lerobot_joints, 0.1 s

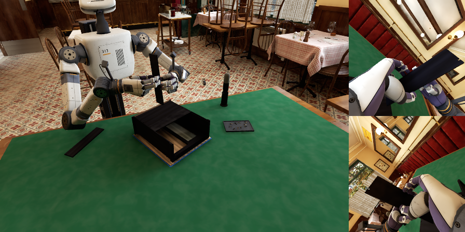R joints 32 20 -18 115 64 -48 72, 561 -17 1090, -1 100 0, 100 1 0, 36, tips 12 22 124, 24 71 125, 7 74 125, -10 43 56, -22 42 51. L joints 36 35 -37 113 60 -24 81, 563 6 1051, 3 -100 0, -100 -3 -7, 53, tips 15 -13 124, 24 -81 126, 6 -80 126, -10 -40 66, -21 -40 59. Torso joints 619. Base. Camera 1276 -469 1441, -66 51 -55, 63 77 -4
{"right_j1.pos": 32.1, "right_j2.pos": 20.0, "right_j3.pos": -17.5, "right_j4.pos": 114.5, "right_j5.pos": 63.6, "right_j6.pos": -48.1, "right_j7.pos": 72.5, "right_grip.pos": 37, "right_thumb_x.pos": 12.5, "right_thumb_y.pos": 21.6, "right_thumb_z.pos": 124.0, "right_index_x.pos": 24.1, "right_index_y.pos": 70.6, "right_index_z.pos": 125.1, "right_middle_x.pos": 7.3, "right_middle_y.pos": 74.2, "right_middle_z.pos": 125.3, "right_ring_x.pos": -9.9, "right_ring_y.pos": 42.8, "right_ring_z.pos": 56.3, "right_little_x.pos": -22.1, "right_little_y.pos": 42.1, "right_little_z.pos": 51.1, "left_j1.pos": 36.1, "left_j2.pos": 34.6, "left_j3.pos": -36.8, "left_j4.pos": 113.4, "left_j5.pos": 59.6, "left_j6.pos": -24.2, "left_j7.pos": 81.4, "left_grip.pos": 55, "left_thumb_x.pos": 15.2, "left_thumb_y.pos": -12.6, "left_thumb_z.pos": 124.5, "left_index_x.pos": 23.8, "left_index_y.pos": -81.2, "left_index_z.pos": 125.6, "left_middle_x.pos": 6.2, "left_middle_y.pos": -79.6, "left_middle_z.pos": 125.6, "left_ring_x.pos": -9.9, "left_ring_y.pos": -40.0, "left_ring_z.pos": 65.8, "left_little_x.pos": -21.5, "left_little_y.pos": -39.6, "left_little_z.pos": 59.1, "t1.pos": 619.4, "forward.pos": 0.0, "left.pos": 0.0, "turn_left.pos": 0.0}

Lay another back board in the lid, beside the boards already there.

{"right_j1.pos": 32.1, "right_j2.pos": 20.0, "right_j3.pos": -17.5, "right_j4.pos": 114.5, "right_j5.pos": 63.6, "right_j6.pos": -48.1, "right_j7.pos": 72.5, "right_grip.pos": 22, "right_thumb_x.pos": 17.3, "right_thumb_y.pos": 49.0, "right_thumb_z.pos": 115.3, "right_index_x.pos": 22.5, "right_index_y.pos": 58.8, "right_index_z.pos": 122.0, "right_middle_x.pos": 6.2, "right_middle_y.pos": 58.9, "right_middle_z.pos": 120.1, "right_ring_x.pos": -10.0, "right_ring_y.pos": 42.9, "right_ring_z.pos": 56.1, "right_little_x.pos": -21.9, "right_little_y.pos": 42.2, "right_little_z.pos": 51.1, "left_j1.pos": 36.1, "left_j2.pos": 34.6, "left_j3.pos": -36.8, "left_j4.pos": 113.4, "left_j5.pos": 59.6, "left_j6.pos": -24.2, "left_j7.pos": 81.4, "left_grip.pos": 49, "left_thumb_x.pos": 15.2, "left_thumb_y.pos": -11.6, "left_thumb_z.pos": 124.4, "left_index_x.pos": 23.8, "left_index_y.pos": -76.2, "left_index_z.pos": 125.6, "left_middle_x.pos": 6.2, "left_middle_y.pos": -74.6, "left_middle_z.pos": 125.6, "left_ring_x.pos": -9.9, "left_ring_y.pos": -40.6, "left_ring_z.pos": 65.7, "left_little_x.pos": -21.1, "left_little_y.pos": -39.7, "left_little_z.pos": 58.4, "t1.pos": 619.4, "forward.pos": 0.0, "left.pos": 0.0, "turn_left.pos": 0.0}
